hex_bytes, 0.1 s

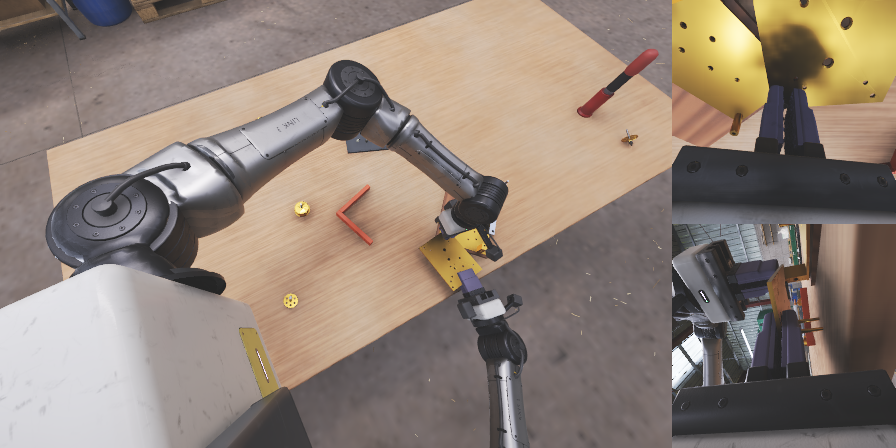R 325 660 127, -30 -1 95, 0 100 1, 3. L 293 641 240, 0 100 0, -95 0 -31, 6. Base. Head 62 68. Camera 699, 0 93 37, 100 0 0

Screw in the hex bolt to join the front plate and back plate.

800800800800800800FF18007FF8007F5800ABBEF1800800800800800
